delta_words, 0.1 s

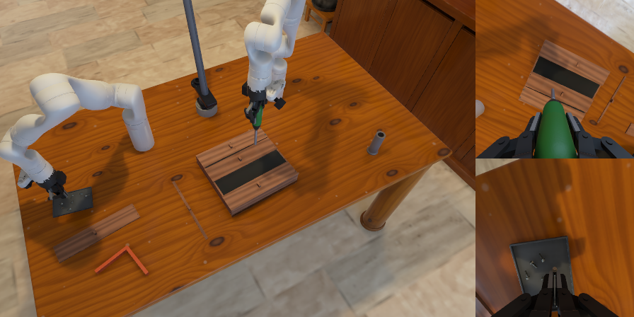R -665 1158 654, 7 100 1, -16 0 99, 2. L 70 892 818, -1 100 -2, -54 -2 -84, 38. Camera 1966, 0 82 58, 100 -1 0

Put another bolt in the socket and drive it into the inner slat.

R right 10 up 22 near 7 tipaway 1 ccw 5 tipright 1 close 2 L up 1 tipaway 0 close 38
